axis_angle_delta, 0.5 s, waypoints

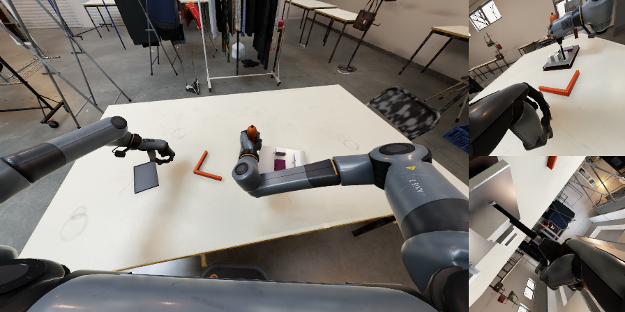R 590 -87 173, 70 -71 -4, 71 71 -2, 0, tips 38 58 105, 24 37 69, 6 36 69, -13 33 63. L 530 309 55, -17 -23 -96, -58 81 -9, 0, tips 17 -40 107, 24 -51 108, 6 -45 65, -13 -42 58. Base. Camera 126 3 598, 64 2 -77, 4 -100 0

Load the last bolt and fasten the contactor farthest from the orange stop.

right position: 0.0 0.0 -0.4; rotation: -0.73 -0.68 -0.06 0.6; thumb: -0.1 0.2 -0.1; index: -0.1 0.9 -1.3; middle: 0.3 0.9 -1.1; ring: 0.2 1.1 -1.0
left position: 3.1 -11.5 -0.3; rotation: -0.64 0.05 0.76 29.2; gripper: 0.0; thumb: 0.1 -0.2 -0.1; index: 0.0 0.4 -0.3; middle: 0.0 0.0 0.0; ring: 0.0 0.1 0.0
base: 0.0 0.0 0.0
